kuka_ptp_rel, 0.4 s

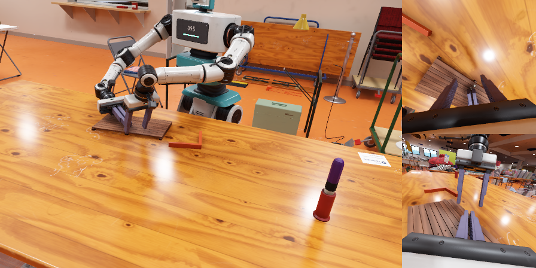R joints 51 24 -72 59 -37 45 -98, 569 36 41, 16 94 -29, 99 -17 0, 6. L joints 71 22 -72 56 -90 81 110, 580 104 50, -6 -37 -93, 99 -17 0, 71. Torso joints 325. Base. Camera 1262 975 570, -71 -55 -44, -64 77 7

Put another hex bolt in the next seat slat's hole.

R: PTP_REL {A1 -0.27, A2 -0.34, A3 0.18, A4 -0.71, A5 0.05, A6 0.30, A7 -0.53}
R: GRIP(0.2)
